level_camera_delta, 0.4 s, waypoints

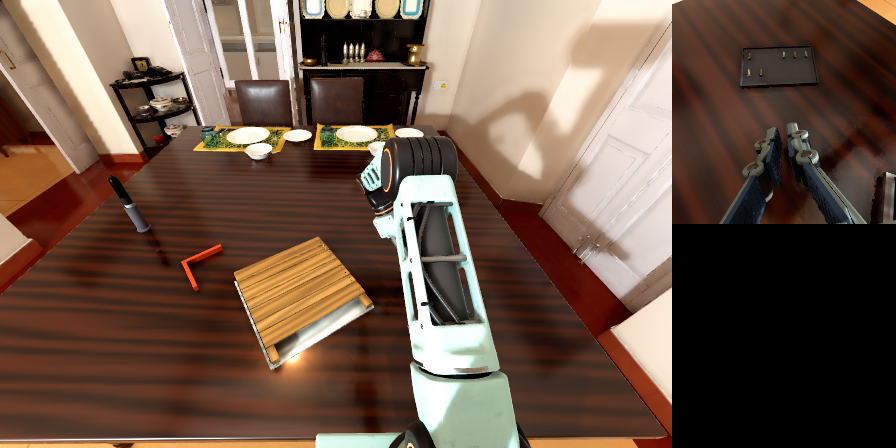R 230 609 521, 47 79 -39, -44 -18 -88, 10. Base. Camera 688, 0 66 76, 100 0 0

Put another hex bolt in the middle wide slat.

R579520481495510455500 B500500500
